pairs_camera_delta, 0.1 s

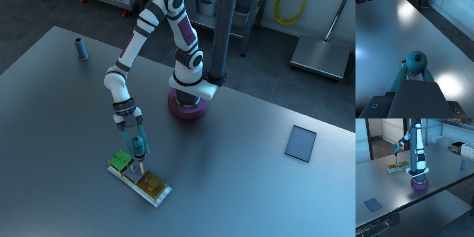R -122 107 1033, 26 92 28, -92 33 -23, 37. Camera 1128, 0 -58 -82

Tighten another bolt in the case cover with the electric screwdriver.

position x=+0 y=+4 z=+6 grip=-37
